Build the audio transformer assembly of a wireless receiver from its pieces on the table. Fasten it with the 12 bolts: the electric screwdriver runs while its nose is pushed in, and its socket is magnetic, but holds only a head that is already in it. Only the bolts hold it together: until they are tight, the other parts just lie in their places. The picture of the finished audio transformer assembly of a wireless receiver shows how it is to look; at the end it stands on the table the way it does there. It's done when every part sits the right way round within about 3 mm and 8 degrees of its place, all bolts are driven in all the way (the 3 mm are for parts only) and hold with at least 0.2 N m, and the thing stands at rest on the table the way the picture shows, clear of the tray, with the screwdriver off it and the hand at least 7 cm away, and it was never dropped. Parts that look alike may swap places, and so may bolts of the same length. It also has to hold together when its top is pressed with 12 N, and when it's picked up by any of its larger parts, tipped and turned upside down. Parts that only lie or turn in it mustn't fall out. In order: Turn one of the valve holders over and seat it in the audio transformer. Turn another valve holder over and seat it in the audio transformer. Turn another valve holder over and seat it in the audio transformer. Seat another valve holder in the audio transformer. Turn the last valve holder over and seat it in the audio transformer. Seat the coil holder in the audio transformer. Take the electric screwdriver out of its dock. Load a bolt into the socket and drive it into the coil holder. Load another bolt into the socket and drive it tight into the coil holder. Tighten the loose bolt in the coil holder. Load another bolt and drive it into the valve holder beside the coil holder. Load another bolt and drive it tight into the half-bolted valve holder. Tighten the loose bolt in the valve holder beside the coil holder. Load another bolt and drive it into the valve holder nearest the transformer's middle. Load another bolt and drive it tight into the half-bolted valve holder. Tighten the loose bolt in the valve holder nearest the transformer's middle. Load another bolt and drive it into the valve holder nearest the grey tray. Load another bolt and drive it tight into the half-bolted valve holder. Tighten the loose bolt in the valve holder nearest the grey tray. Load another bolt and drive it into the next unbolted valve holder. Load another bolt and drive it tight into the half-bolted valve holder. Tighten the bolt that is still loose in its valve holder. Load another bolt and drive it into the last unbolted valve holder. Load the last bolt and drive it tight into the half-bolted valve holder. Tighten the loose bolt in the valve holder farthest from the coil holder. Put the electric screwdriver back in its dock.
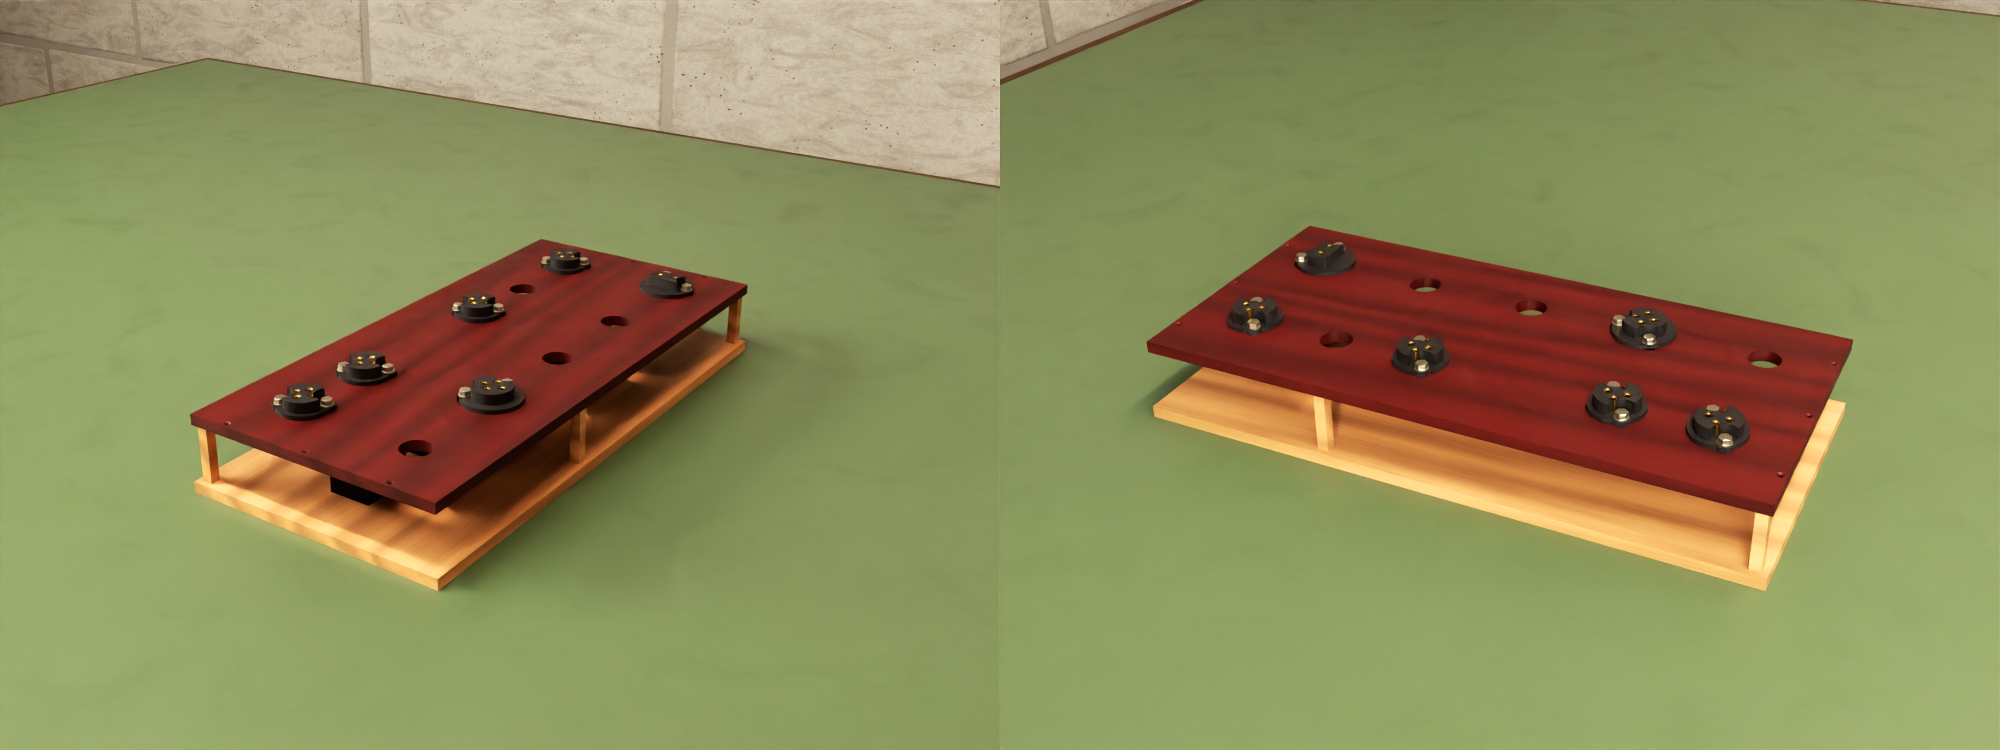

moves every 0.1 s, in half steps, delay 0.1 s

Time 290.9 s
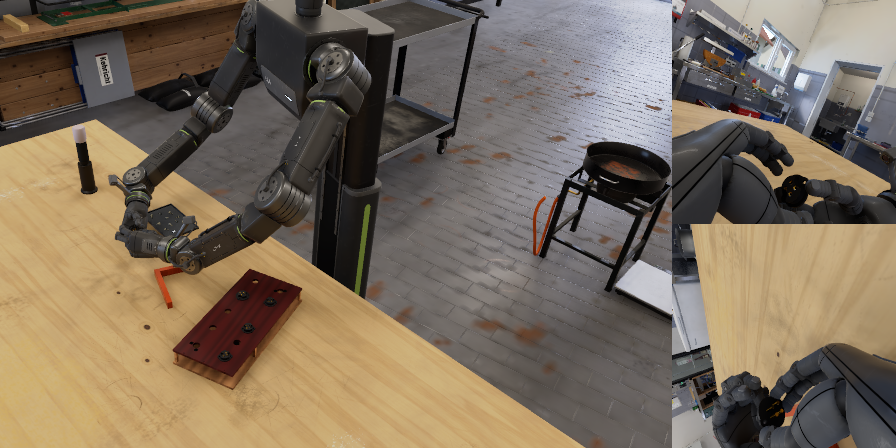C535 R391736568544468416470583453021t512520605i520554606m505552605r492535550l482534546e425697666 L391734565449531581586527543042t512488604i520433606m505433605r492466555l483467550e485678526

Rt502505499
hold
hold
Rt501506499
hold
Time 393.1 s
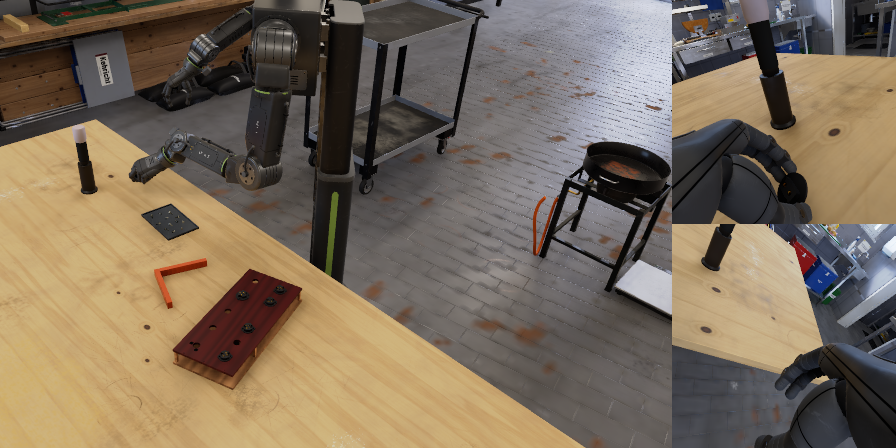C535 R386722733500600500404500471042t512512604i520567605m505567605r492534555l482533550e459650788 L374748655471587540589508546027t514482605i520443606m506442605r492466552l482466547e465705599

hold
L502498499
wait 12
Lt499496499
hold
hold
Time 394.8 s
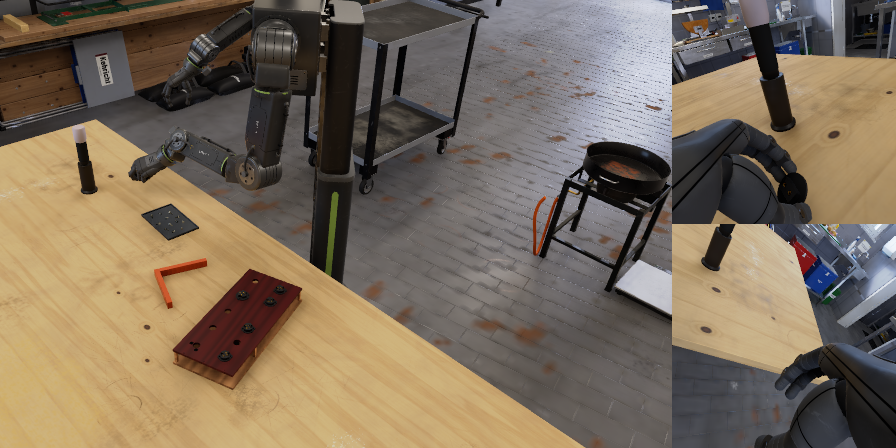C535 R386722733500600500404500471042t512512604i520567605m505567605r492534555l482533550e459650788 L374748655471587540589508546027t514482604i520443606m506442605r492466552l482466547e465705599

Lt500496500
hold
hold
hold
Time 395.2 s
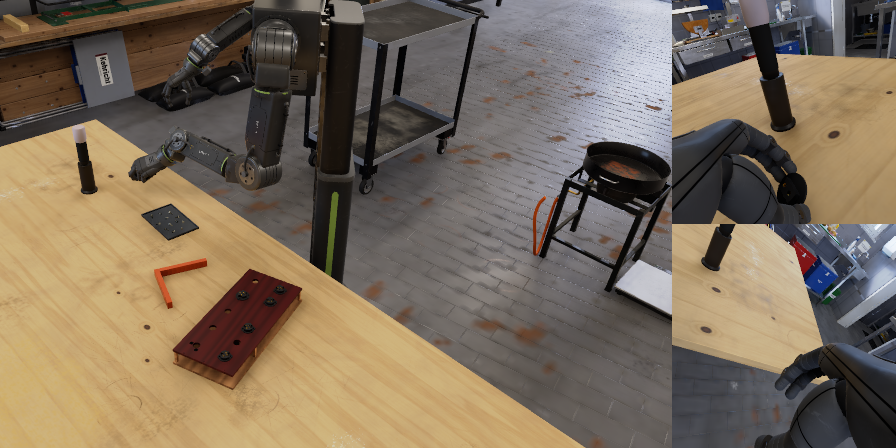C535 R386722733500600500404500471042t512512604i520567605m505567605r492534555l482533550e459650788 L374748655471587540589508546028t513483605i520443606m506442605r492466552l482466547e465705599

hold
Lt501496499
hold
L501494497
L501490497
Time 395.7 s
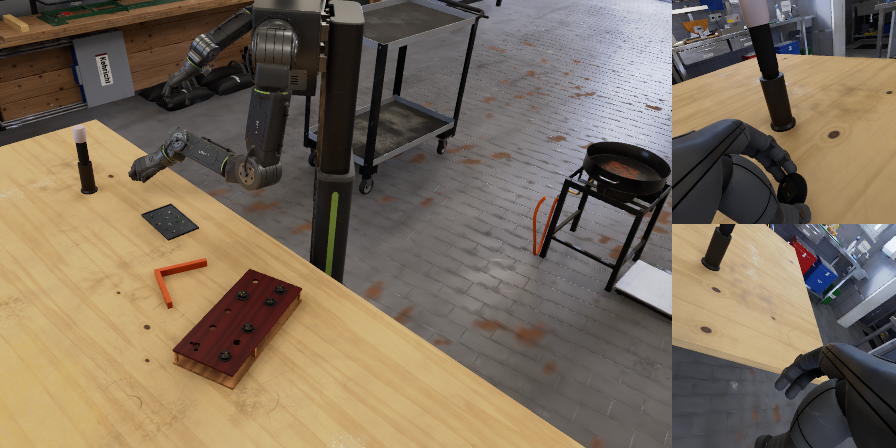C535 R386722733500600500404500471042t512512604i520567605m505567605r492534555l482533550e459650788 L374748655471587540589508546028t513482605i520443606m506442605r492466552l482466547e465705599

L501480497
L502474499e494498492
L502468499
L503466501
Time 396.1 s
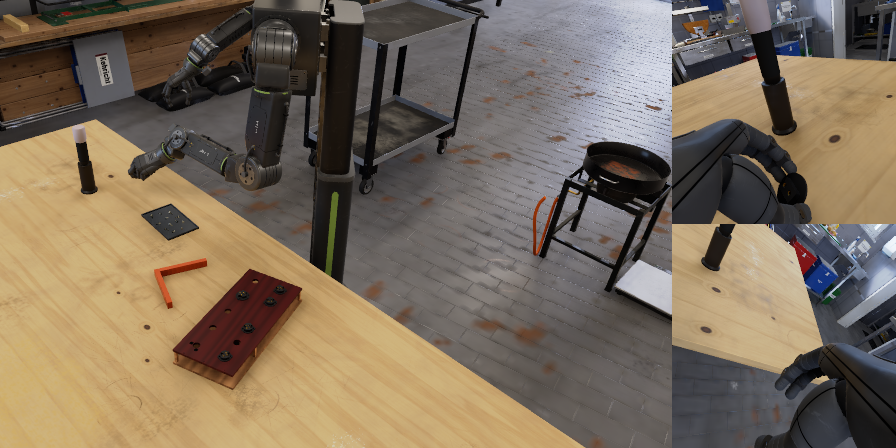C535 R386722733500600500404500471042t512512604i520567605m505567605r492534555l482533550e459650788 L373745655471587540589508546028t513482604i520443606m506442605r492466552l482466547e465705599

L502468499
L502474499
hold
hold
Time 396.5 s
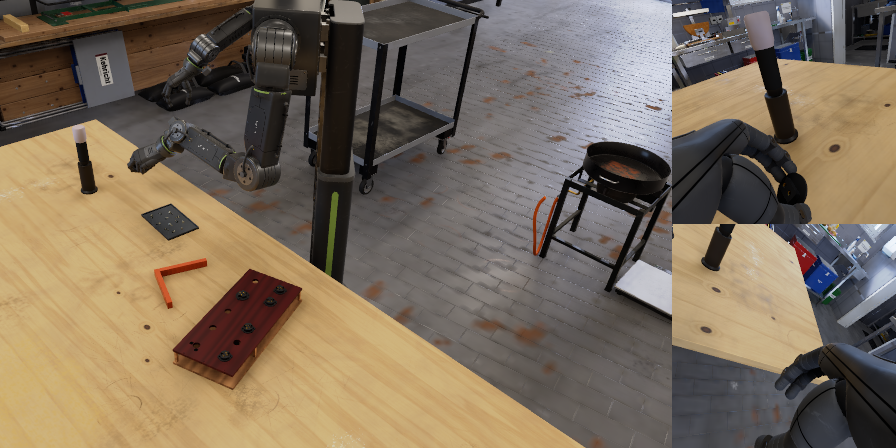C535 R386722733500600500404500471042t512512604i520567605m505567605r492534555l482533550e459650788 L374740655471587540589508546028t513482604i520443606m506442605r492466552l482466547e465704598

hold
hold
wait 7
B498503500
B490511500
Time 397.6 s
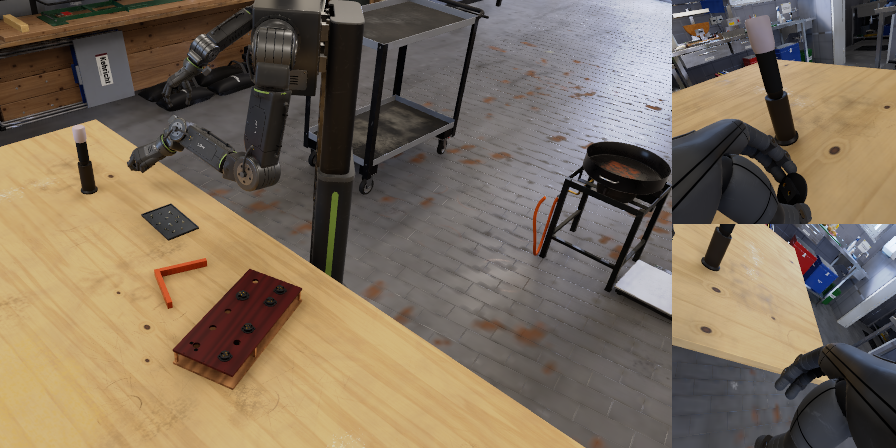C535 R386722733500600500404500471042t512512604i520567605m505567605r492534555l482533550e459650788 L374739655471587540589508546028t513482604i520443606m506442605r492466552l482466547e464704598

B480522499
B471532499
L509494491 B465539499
B462542499
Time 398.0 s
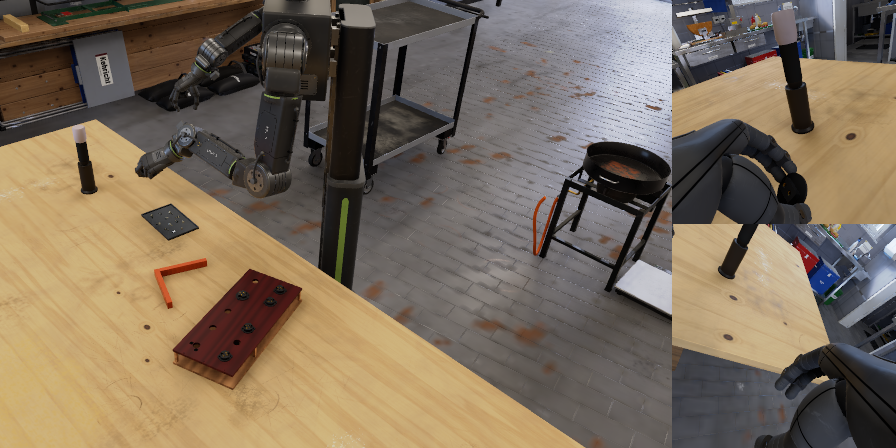C535 R396722723501600500404500472042t512512604i520567605m505567605r492534555l482533550e467650780 L383739645471587540589508546028t513482604i520443606m506442605r492466552l482466547e473704589

B463542499
B467537500
B474529500
B482519499
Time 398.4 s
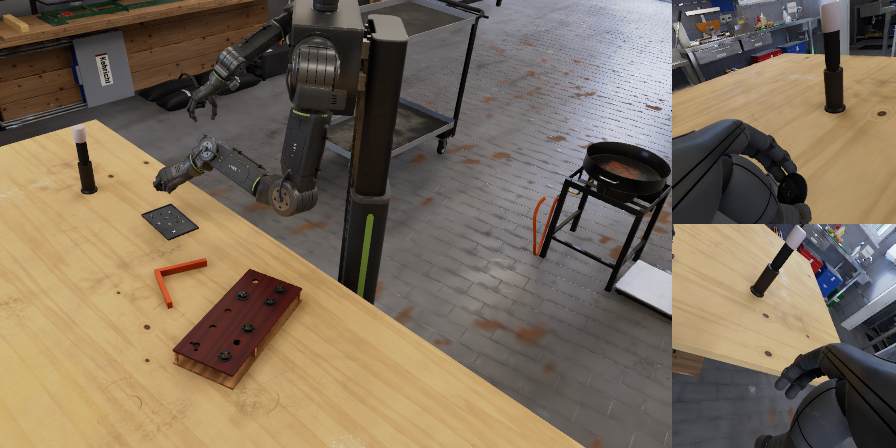C535 R412722706500600500404500472042t512512604i520567605m505567605r492534555l482533550e483650763 L400739627471587541589508545028t513482604i520443606m506442605r492466552l482466547e488704572

B492509499
hold
hold
hold
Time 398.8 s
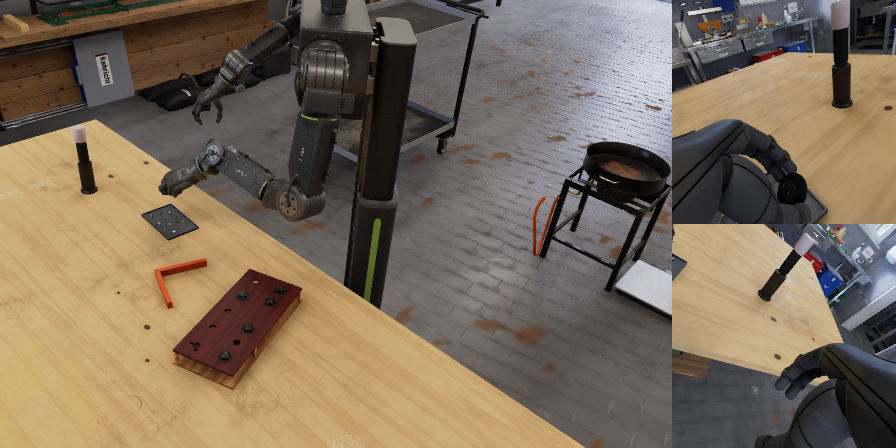C535 R416722703500600500404500472042t512512604i520567605m505567605r492534555l482533550e488650758 L403739625471587540589508545028t513482604i520443606m506442605r492466552l482466547e493704567

hold
hold
hold
hold
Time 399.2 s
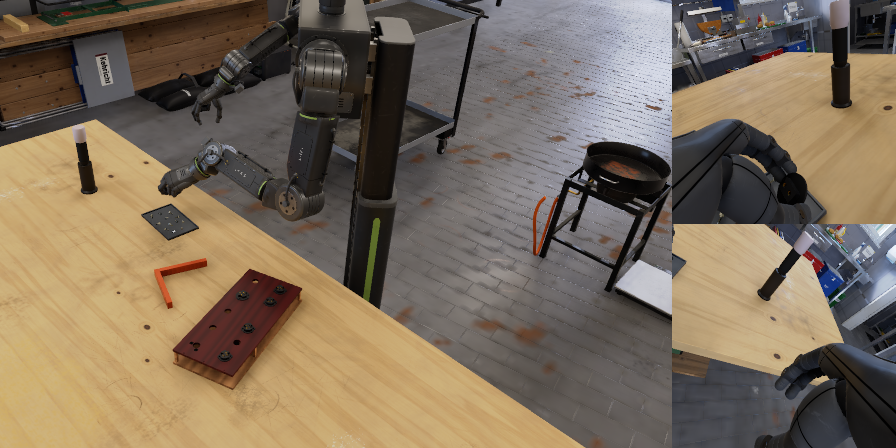C535 R416722703500600500404500472042t512512604i520567605m505567605r492534555l482533550e488650758 L403739625471587540589508545028t513482604i520443606m506442605r492466552l482466547e493704567

hold
hold
hold
hold
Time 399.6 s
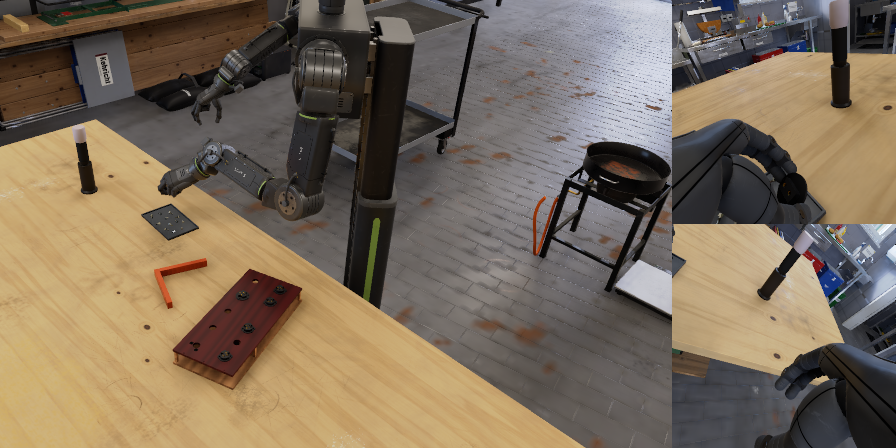C535 R415722703500600500404500472042t512512604i520567605m505567605r492534555l482533550e488650758 L402739625472587540589508545028t513482604i520443606m506442605r492466552l482466547e493704567

hold
hold
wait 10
L505498488500502500500
L509496478498504501500
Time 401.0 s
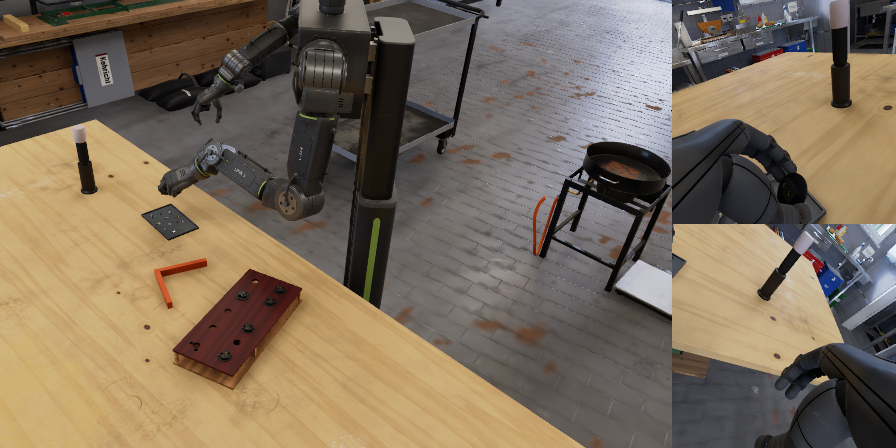C535 R415722703500600500404500472042t512512604i520567605m505567605r492534555l482533550e488650758 L402739625471587540589508545028t513482604i520443606m506442605r492466552l482466547e493704567

L512496458496508500500
L515496438493512499500
L521498419490516498500
L528496402490520498500e515464393
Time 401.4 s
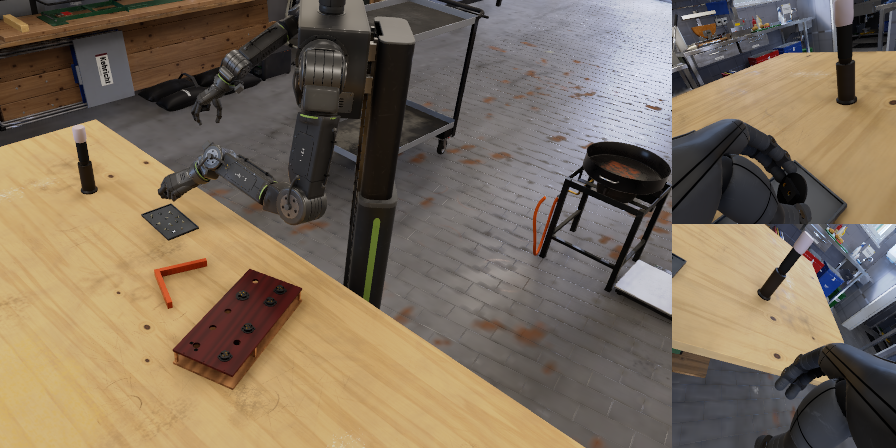C535 R415722703500600500404500472042t512512604i520567605m505567605r492534555l482533550e488650758 L404739617474588539591509540027t513482604i520443606m506442605r492466552l482466547e494703561

L533494389488522499500
L535494381488524499500
L534492379487526500500
L532492378487526500500e513412376
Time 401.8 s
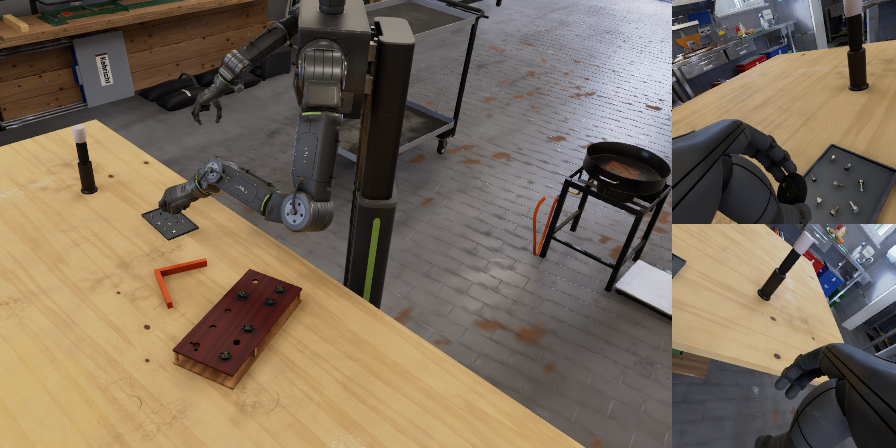C535 R415722703500600500404500472042t512512604i520567605m505567605r492534555l482533550e488650758 L409738601478591536595511530027t513482604i520443606m506442605r492466552l482466547e498696542

L532492378486526498500t499496499
L532494378487524497500t499496500
L533496380487524497500
L534496379487524497500t500496500
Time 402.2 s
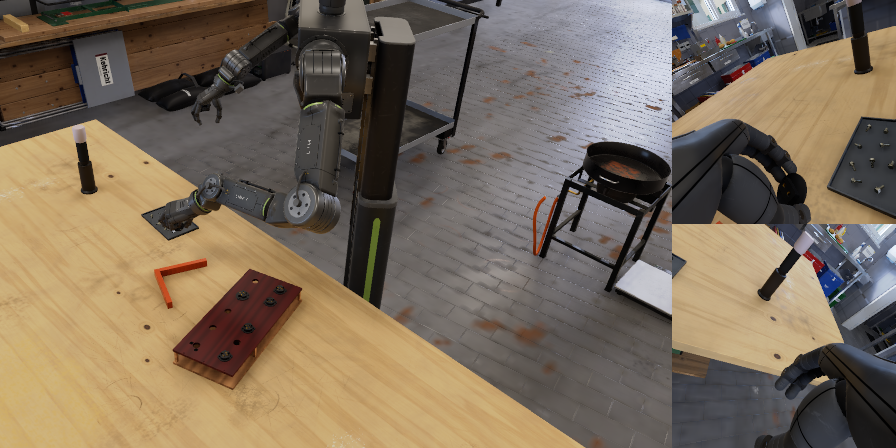C535 R415722703500600500404500472042t512512604i520567605m505567605r492534555l482533550e488650758 L415737578485594531599512512028t513483605i520443606m506442605r492466552l482466547e500681522

L533496380486526498500
L533496380486526498500t501496499
L534496382486526498500
L538498382486524498500
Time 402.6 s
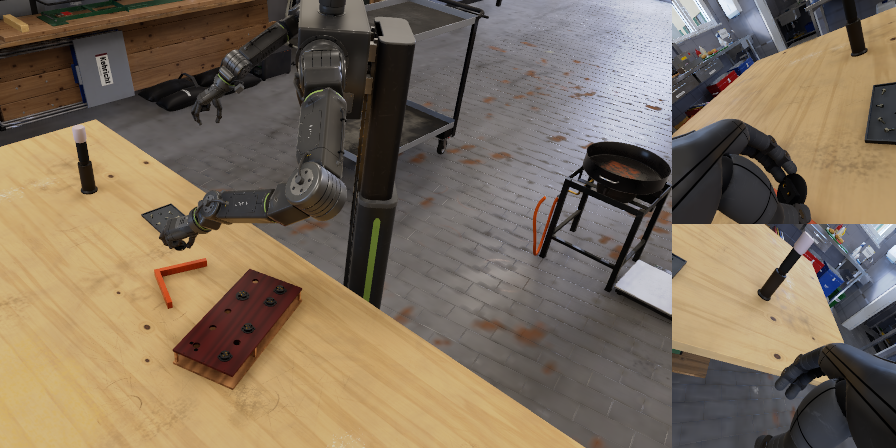C535 R415722703500600500404500472042t512512604i520567605m505567605r492534555l482533550e488650758 L421737558490596526599512496027t513482605i520443606m506442605r492466552l482466547e502662510

L539498379486524498500
L539498379486524498500
L537496380486524498500
L538496382486524498500
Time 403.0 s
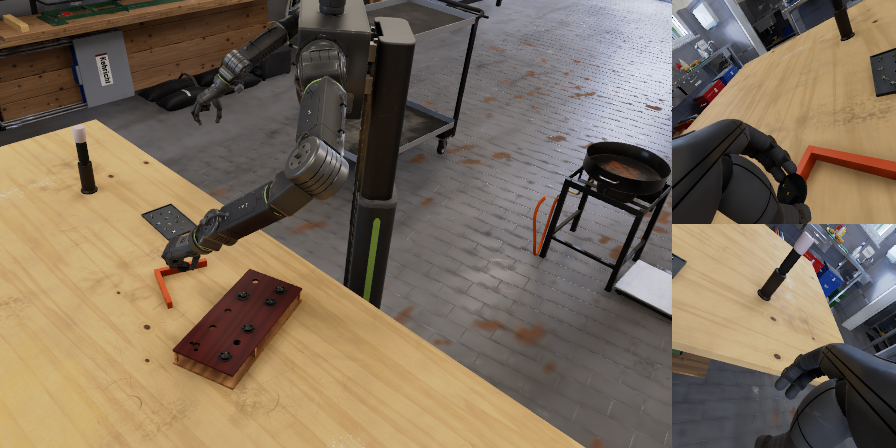C535 R415722703500600500404500472042t512512604i520567605m505567605r492534555l482533550e488650758 L427737537494598519598510481027t513482604i520443606m506442605r492466552l482466547e501646504

L536492382486526498500
L535490383486526498500
L535488383487526497500
L536492382487524497500
